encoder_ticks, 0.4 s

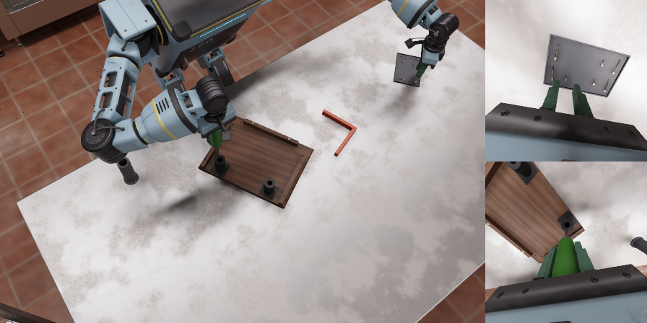R joints 108 46 -63 124 -88 109 -104, 419 -199 931, -1 1 -100, 0 -100 -1, 33. L joints 109 64 -85 55 -91 82 -150, 542 614 797, 1 0 -100, -63 78 -1, 26. Torso joints 350. Base. Camera 986 -524 1961, -39 29 -88, 59 81 1
3273,2575,1330,3458,1046,3287,860,33,3289,2774,1081,2676,1014,2976,339,26,350,0,0,2048

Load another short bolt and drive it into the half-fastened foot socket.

3303,2580,1306,3452,1064,3276,862,0,3289,2774,1081,2676,1014,2976,339,26,349,0,0,2048
